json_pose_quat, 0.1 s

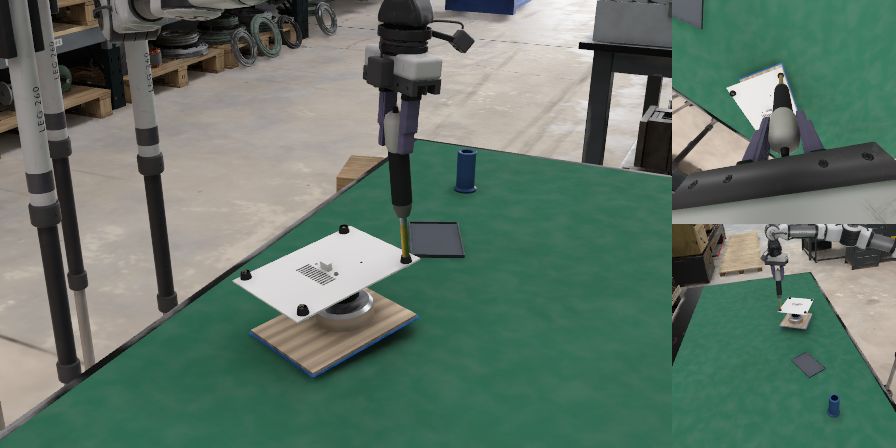R 886 -231 309, -3 -7 -100, 87 -50 0, 34. Base. Camera 1332 -1239 670, -43 81 -40, 88 47 -1
{"arm": {"position": [0.886, -0.231, 0.309], "rotation": [0.020, 0.866, 0.499, -0.031], "gripper": 0.034}, "base": [0.000, 0.000, 0.000]}

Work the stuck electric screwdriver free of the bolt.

{"arm": {"position": [0.888, -0.223, 0.309], "rotation": [0.025, 0.863, 0.501, -0.060], "gripper": 0.000}}
